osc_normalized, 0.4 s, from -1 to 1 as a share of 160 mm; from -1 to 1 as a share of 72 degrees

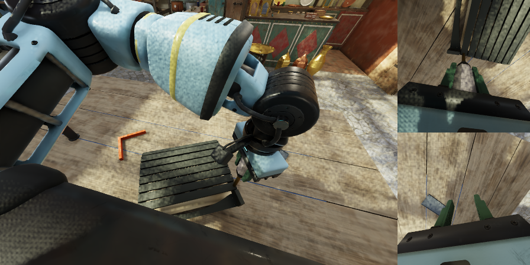R 432 -441 257, -1 0 -100, -89 -46 1, 46. L 358 -52 225, 0 -1 -100, 89 46 0, 34. Base. Head 15 50. Camera 189 20 542, 62 17 -77, 26 -97 0

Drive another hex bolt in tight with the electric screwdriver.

[0.000, 0.000, 0.000, 0.000, 0.000, 0.000, 0.16, 0.005, 0.001, 0.100, 0.000, 0.000, 0.000, 0.99, 0.000, 0.000, 0.000, 0.000, 0.000]
